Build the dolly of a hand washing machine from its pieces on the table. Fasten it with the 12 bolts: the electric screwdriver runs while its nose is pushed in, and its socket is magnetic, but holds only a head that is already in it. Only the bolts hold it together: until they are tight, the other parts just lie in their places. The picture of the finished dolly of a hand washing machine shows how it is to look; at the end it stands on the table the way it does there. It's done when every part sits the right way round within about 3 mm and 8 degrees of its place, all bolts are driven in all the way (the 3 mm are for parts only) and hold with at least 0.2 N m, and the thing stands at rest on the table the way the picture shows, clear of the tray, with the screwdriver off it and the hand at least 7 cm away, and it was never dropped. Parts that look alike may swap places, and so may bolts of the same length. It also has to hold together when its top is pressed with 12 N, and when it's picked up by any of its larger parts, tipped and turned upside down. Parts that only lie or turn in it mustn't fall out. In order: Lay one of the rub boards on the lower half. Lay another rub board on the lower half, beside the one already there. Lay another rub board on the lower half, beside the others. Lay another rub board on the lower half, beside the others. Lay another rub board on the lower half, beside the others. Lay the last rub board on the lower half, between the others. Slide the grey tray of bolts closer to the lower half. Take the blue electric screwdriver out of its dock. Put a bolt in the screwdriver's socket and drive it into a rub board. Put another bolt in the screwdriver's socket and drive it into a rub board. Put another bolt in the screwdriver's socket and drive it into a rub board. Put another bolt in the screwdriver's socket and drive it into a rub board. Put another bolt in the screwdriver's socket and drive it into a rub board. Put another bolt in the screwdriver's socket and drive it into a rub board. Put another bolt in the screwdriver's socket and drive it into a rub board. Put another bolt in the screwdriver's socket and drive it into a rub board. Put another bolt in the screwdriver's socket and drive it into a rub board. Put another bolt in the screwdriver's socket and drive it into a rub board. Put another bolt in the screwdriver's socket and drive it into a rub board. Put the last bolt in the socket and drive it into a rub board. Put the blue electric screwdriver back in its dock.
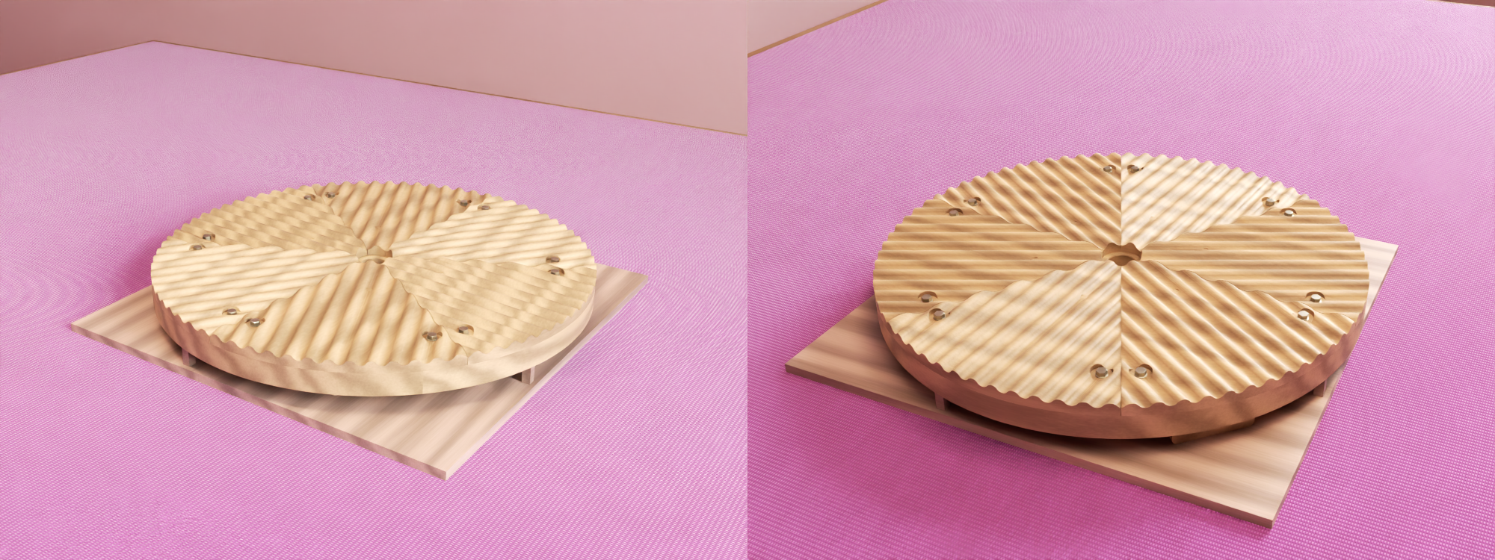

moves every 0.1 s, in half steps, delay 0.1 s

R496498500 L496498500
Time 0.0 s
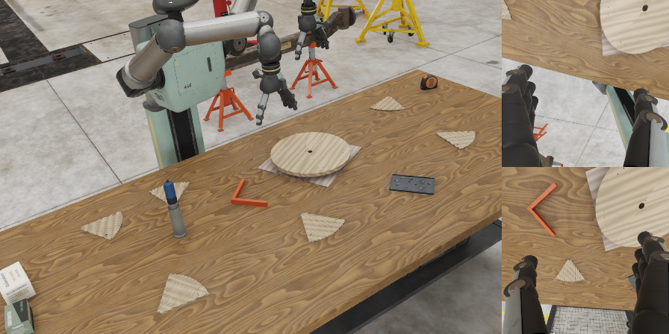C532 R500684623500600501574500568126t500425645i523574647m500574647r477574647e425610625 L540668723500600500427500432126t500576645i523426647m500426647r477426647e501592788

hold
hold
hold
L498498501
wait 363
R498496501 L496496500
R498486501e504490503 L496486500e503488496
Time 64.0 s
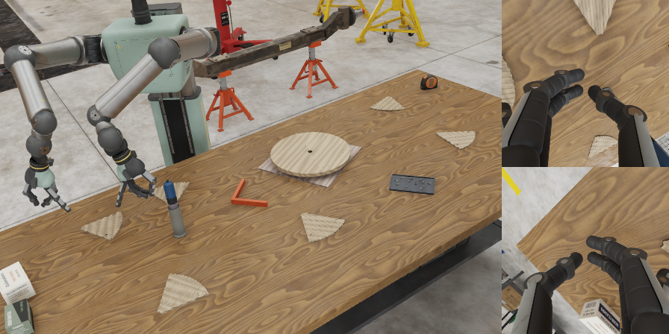C532 R293729587468595500595532499006t500487645i523510647m500510646r477601631e292622646 L386730587529596501596471499006t500513645i523489647m500489647r477397629e417622625

L503498501
hold
hold
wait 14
R502508504 L502508504
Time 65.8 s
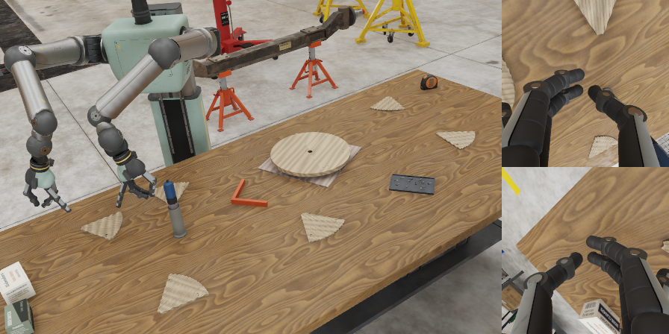C532 R293729587469595500595531499006t500487645i523510647m500510646r477601631e292622646 L386730587529596500596471499006t500513645i523489647m500489647r477397629e417622625

R502522504e502528492 L502524504e490516499
R504542503e499548489 L504544503
R505560504 L505560504e494554489
R506560506 L503560505
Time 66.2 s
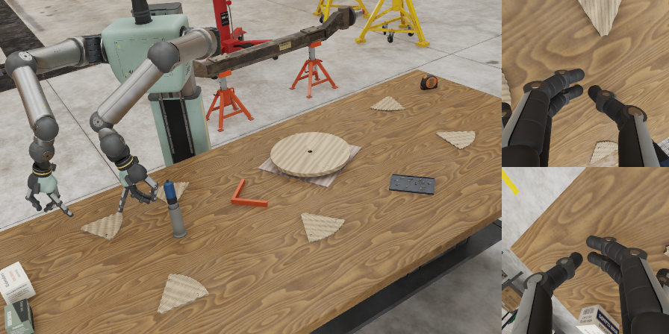C532 R293736587469595500595531499006t500487645i523510647m500510646r477601631e291627645 L387737587529596500596471499006t500513645i523489647m500490647r477397629e416625624

R505546504 L505548504
R505532504 L505534504
R502520504e504532495 L501522502
R502514504 L499516503
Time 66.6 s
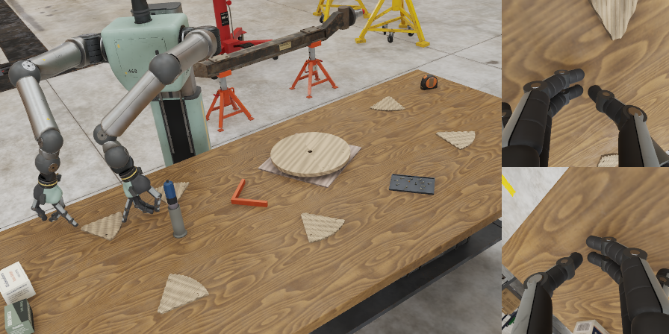C532 R294746588468595500595532499006t500487645i523510647m500510646r477601631e292634643 L387747587529596501596471500006t500513645i523489647m500490647r477397629e416634623

R502514504e503528496 L499516503
R507508501 L499510503e492514502
R513506502 L496504505
R515500503501500502500 L493500504
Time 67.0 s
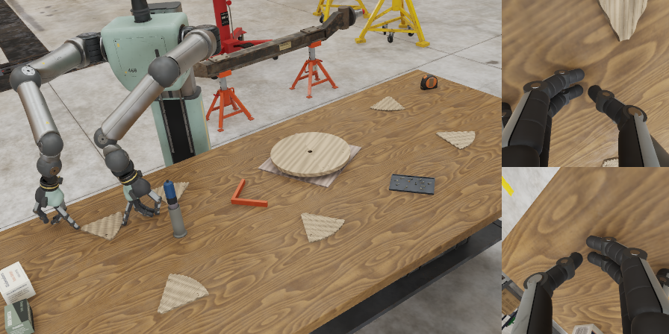C532 R295749588468595500595532499006t500487645i523510647m500510646r477601631e291639643 L386750588529596500596471499006t500513645i523489647m500489647r477397629e414637623

R516492500r500502498 L489494501
R514498504 L490498503
R514500504r500503498 L492498502
R511500503 L494498501
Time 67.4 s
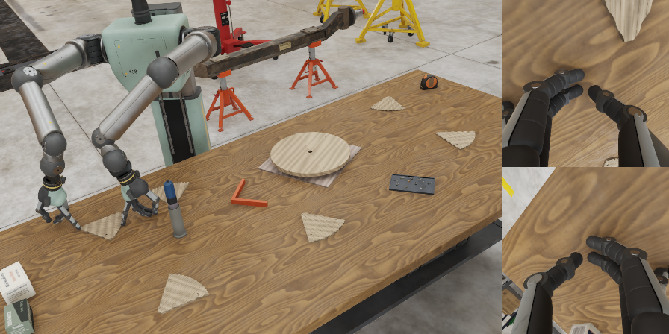C532 R297748588468595500595532499006t500487645i523510647m500510646r477597634e293639643 L384750587529596500596471500006t500513645i523489647m500489647r477401632e413638624

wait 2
Rr500508493
Rr500509492 Lr500494495
Rr500510491
Rr500510490 Lr500494494
Rr500511490 Lr500491491
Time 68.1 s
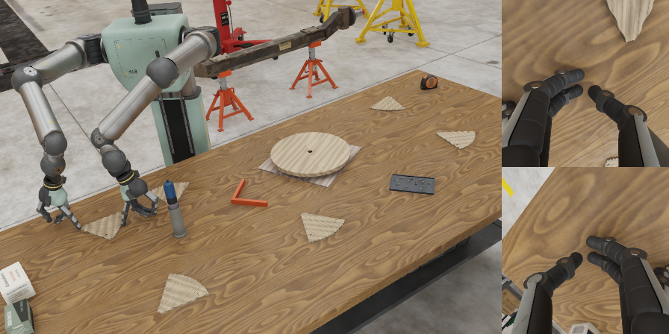C532 R297748588468595501595532499006t500487645i523510647m500510646r477596634e293639643 L384749587529596500596471500006t500513645i523489647m500490647r477402633e412638624

R506496503r500511490 L499494503r500489489
R505488502r500512490 L499486503r500490490
R505476502 L498476501r500489489
R505464502r500511490 L496466502
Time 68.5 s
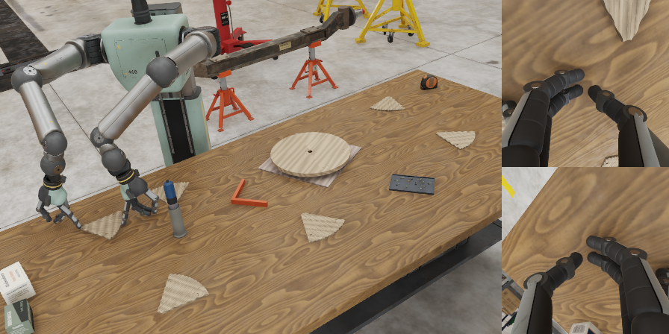C532 R297747588467595501595533499006t500487645i523510647m500510646r477599632e293639643 L384748587530595501595470500006t500513645i523489647m500489647r477403634e413637624

R505446502r500511489e499466503 L497448504500502504500r500488487
R507430501r500512488 L497432504499502507500r500487487
R515416506499500498500r500511489 L506422503499502507500r500487486
R527410512r500511489e504442511 L516416505500504509500r500486485
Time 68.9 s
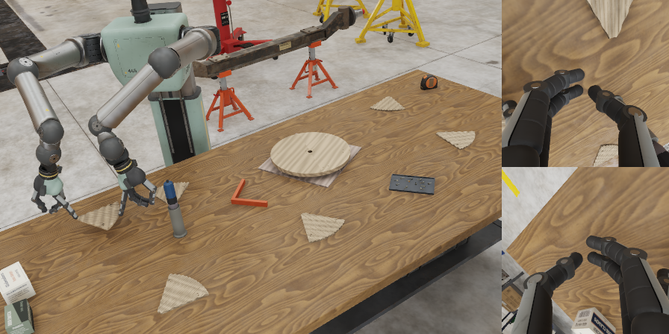C532 R297735588467594501594533498006t500487645i523510647m500510646r477600631e292632644 L384737588528596500596472500006t500513645i523489647m500489647r477403634e416629623

R541408521501504497500r500512487e519428510 L531412506500506509500r500485484
R554410528502506499500r500516482e531422511 L543416508500508509500r500485483
R560414531500506500500r500517482e536424512 L548420508500510509500r500485483
R561416533501508497500r500517481e540426515 L548422508501510511500r500485483
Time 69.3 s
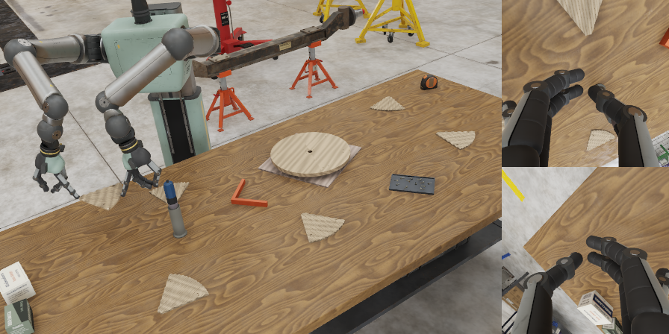C532 R305716592467594502594533495006t500487645i523510647m500510646r477600632e294617647 L393719588523597499597477496006t500513645i523489647m500489647r477402634e430616624

R560416531501508497500r500516483e545426519 L544420506503510510500r500484482
R563414532501508497500r500514485e549426523 L542418507502512508500r500484481
R557424530501506497500r500514484e547436524 L538426507501512506500r500483480
R549432528501504497500 L532432508500510504500r500483479
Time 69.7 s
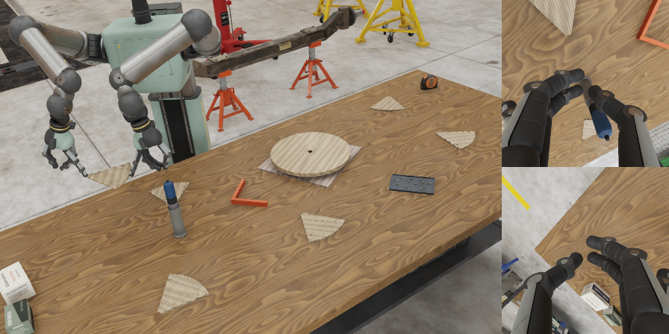C532 R316698599467594504593533488006t500487645i523510647m500510646r477600631e302600652 L404703589519598498598481489006t500513645i523489647m500489647r477402634e446604628

R539448522501504497500r500516482e529464516 L522448506r500484480
R530464513r500517481e529468516 L511462503501506502500r500484480
R519480506 L500478504r500485481
Lr500484481
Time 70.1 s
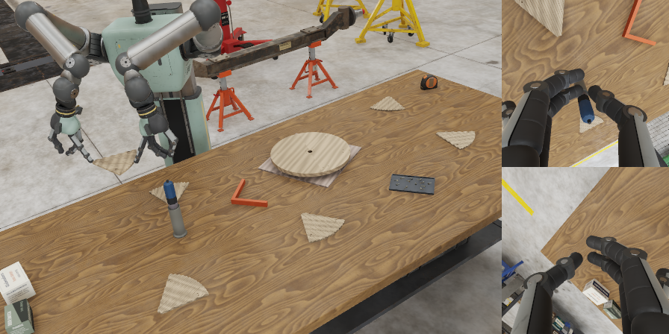C532 R322689603467594505593534485006t500487645i523510647m500510646r477599632e308590656 L409694590518598498597482486006t500513645i523489647m500489647r477401633e453598632

R508498502r500519479 Lr500485481
R508498502500498496500 Lr500484481
Rr500517481 Lr500484481
Rr500518480 Lr500484481 B499503502
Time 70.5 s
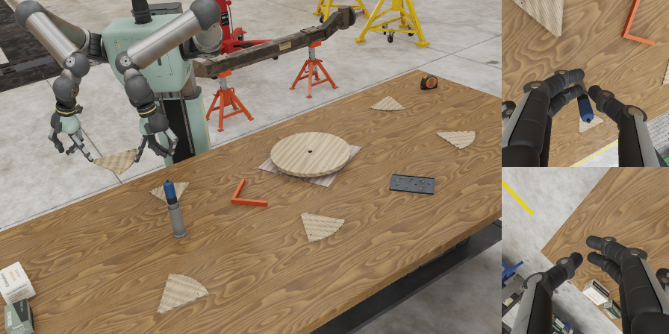C532 R322688603467594506593533484006t500487645i523510647m500510646r477600632e309590657 L410693590518598498597482486006t500513645i523489647m500489647r477402633e453597633

Rr500518479 Lr500484481 B497510508
Rr500519479 L495496503r500484481 B494519516
Rr500519478 Lr500484481 B490529523
Rr500519478 Lr500484481 B487538531
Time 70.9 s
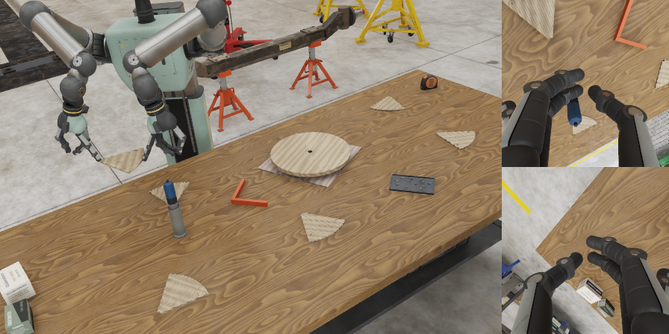C532 R331689602467594505594533487006t500487645i523510647m500510646r477600631e315590656 L419693592519598499598481489006t500513645i523489647m500489647r477402633e460597635

Lr500484481 B484545537
Rr500519477 Lr500484481 B482551542
Rr500520476 Lr500484480 B480557546
Lr500484480 B478560550
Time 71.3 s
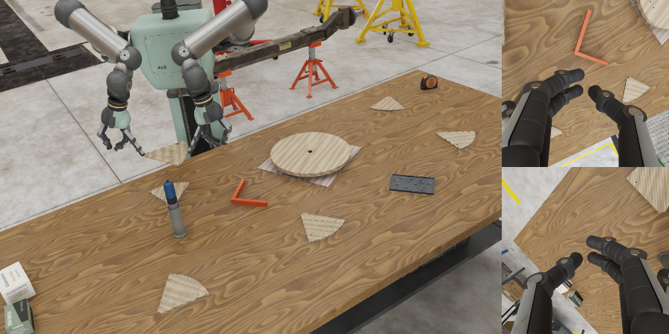C532 R369689601467594501594533498006t500487645i523510647m500510646r477601630e344590653 L458693601519598501598481501006t500513645i523489647m500489647r477402633e490597648

Rr500519476 Lr500484480 B477562552
Lr500484480 B477563552
Lr500484480 B477562552
Rr500519476 Lr500483480 B478560550
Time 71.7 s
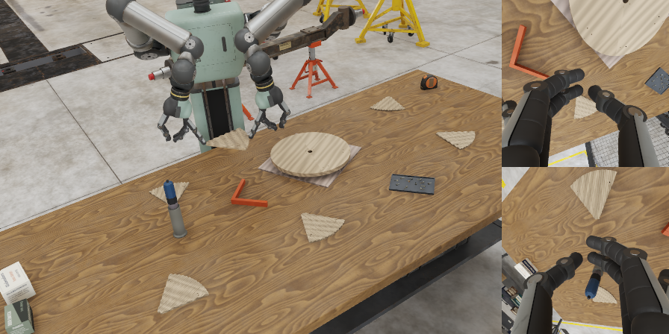C532 R419688607467594496593534513006t500487645i523510647m500510646r477603629e385590653 L507693621518598504597482516006t500513645i523489647m500489647r477403634e530597672

Rr500519475 Lr500481477 B479557548
Lr500483479 B481552543
Lr500481477 B483547539
Lr500483479 B487539532
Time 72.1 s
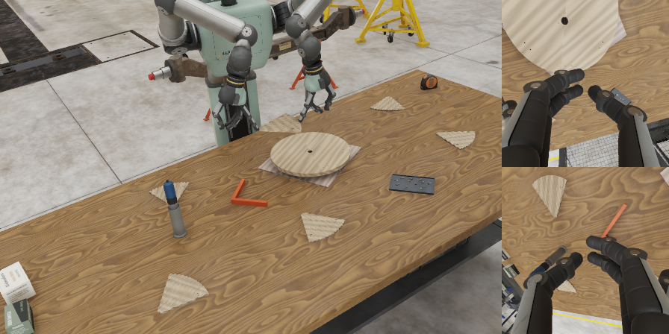C532 R461688619467594491590534526006t500487645i523510647m500510646r477603629e422590660 L546693645517598506594482530006t500513645i523489647m500489647r477403634e563597699

Lr500481477 B490531526
Rr500519476 Lr500481477 B493522518
Lr500481477 B496512510
Rr500518477 Lr500481477
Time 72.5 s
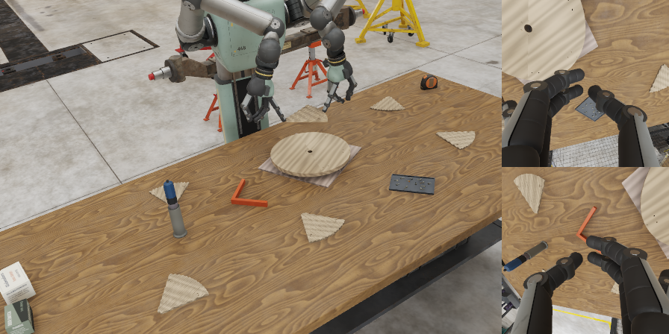C532 R482688627468594489588534532006t500487645i523510647m500510646r477603629e442590666 L565693659517598507591482536006t500513645i523489647m500489647r477403634e579597716

Rr500517478 Lr500481477
Lr500481477
Lr500481477
Lr500481477
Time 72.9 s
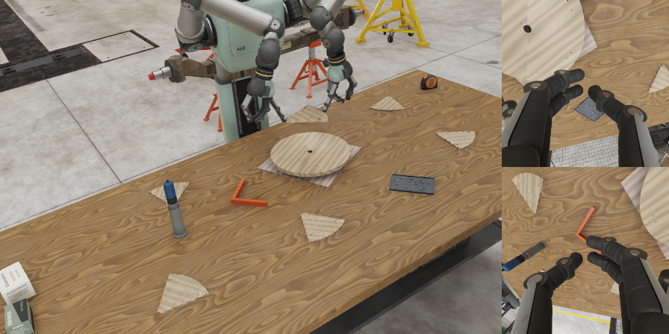C532 R481689626469594489589533533006t500487645i523510647m500510646r477603629e443590666 L564693658517598508591481536006t500513645i523489647m500489647r477403634e580597717

Rr500518477 Lr500481477
Rr500516479 Lr500481477
Lr500481477
Rr500516480 Lr500481477
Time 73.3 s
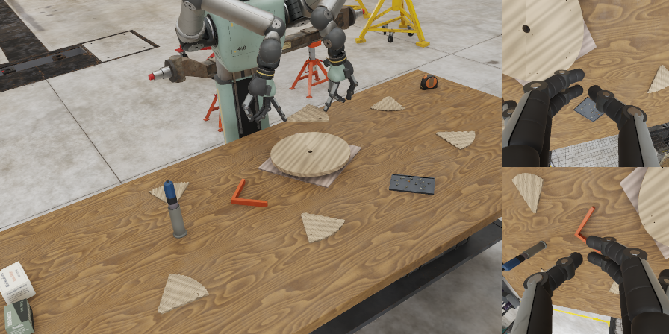C532 R482688627468594489588534533006t500487645i523510647m500510646r477603629e443590666 L565693659517598508591481537006t500513645i523489647m500489647r477403634e581597717

Rr500515481 Lr500481477
Rr500515481 Lr500481477
Rr500514482 Lr500481477
Rr500514482 Lr500481478
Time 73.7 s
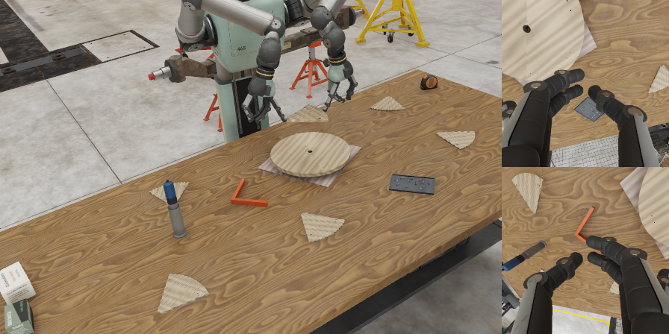C532 R482688627469594489588533533006t500487645i523510647m500510646r477601631e443590666 L564693659517598508591481536006t500513645i523489647m500489647r477402633e580597717

Rr500516480 Lr500482478
Rr500516480 Lr500482478
Rr500516481 Lr500482479
Rr500515481 Lr500482479
Rr500515481 Lr500482479
Rr500514482 Lr500483479
Rr500515481 Lr500483479
R508500507501498497500r500515481 L492498498r500483479
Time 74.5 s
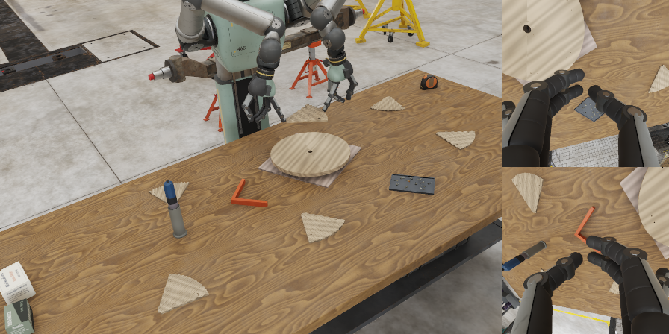C532 R482688627469594489588533533006t500487645i523510647m500510646r477599632e443590666 L564693659517598508591482536006t500513645i523489647m500489647r477401632e581597717

R509506513501502497500r500515481 L499504494498508501500r500483479
R511512524503508496500r500515481 L505512488498514501500r500483479
R516520537503514496500r500515481 L515520481499522503500r500483479
R521528548501520497500r500515481 L522526474497526504500r500483479
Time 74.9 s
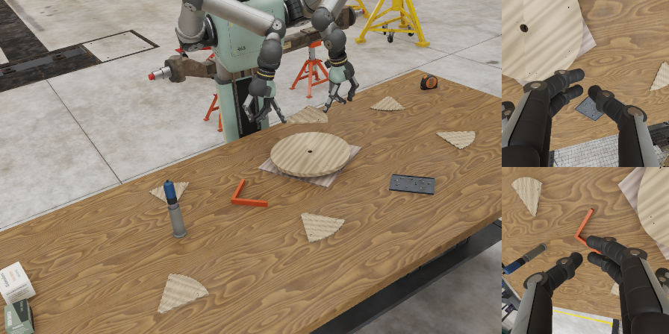C532 R482690629468594490590534529006t500487645i523510647m500510646r477599632e444591666 L566695657518598507593481533006t500513645i523489647m500489647r477400632e581598717

R524534557501526497500r500515481e522510499 L526532472497530504500r500483479
R526536561500528496500r500516481 L527536469499534503500r500483479
R529536562500528496500r500516481 L523536467498536501500r500484480
R531536561502528495500r500516481 L520536466498534501500r500484480e504534482
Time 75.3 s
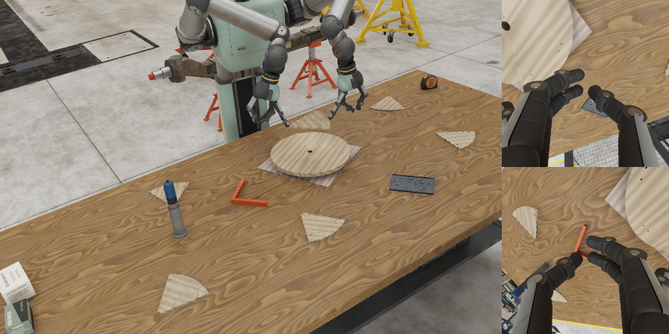C532 R486697639466594496593534511006t500487645i523510647m500510646r477598633e447593665 L573702652518598504597482514006t500513645i523489647m500489647r477399631e582602715

R535538560502528495500r500516481 L517536464499534503500r500484480
R539538559501528497500r500516480e526532490 L515536465499534503500r500484480e501538481
R542538559501530497500r500516480 L513536466498536501500r500484480e503542480
R544536556500528496500r500516480 L510536467498534501500r500484480e504544482
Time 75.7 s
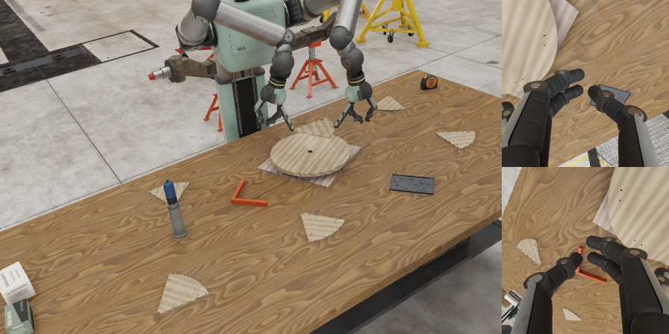C532 R491706652466594504593535490006t500487645i523510647m500510646r477598633e452600662 L579710644518598500598482491006t500513645i523489647m500489647r477399631e582609711

R546536555499528494500r500516480 L507536467499534503500r500484480e501546481
R545534553501528493500r500516480 L503536469499534503500r500484480e499546482
R549536553502530495500r500516480 L499536469498534501500r500484480e497548481
R552536549500530496500r500516480 L497536470498534501500r500484480e494548481
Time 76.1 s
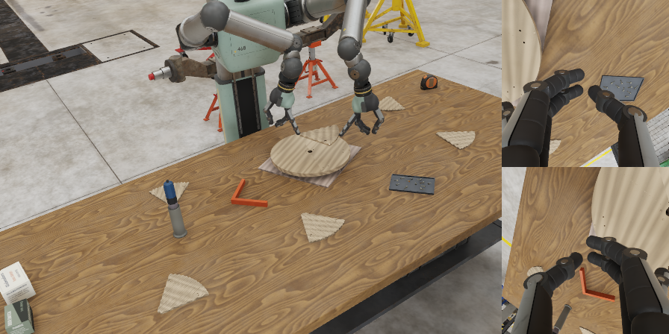C532 R499714664467594512589534469006t500487645i523510647m500510646r477598633e458609660 L583719636517598495594483469006t500513645i523489647m500489647r477399631e583618707

R554534548498528496500r500516480 L495538471501534502500r500484480e491548480
R555534547497528495500r500516480 L495538473501534502500r500484480
R553532539497526495500r500516480 L492534477500530500500r500484480e489538483
R544528531499520494500r500516480 L489528483498526501500r500484480
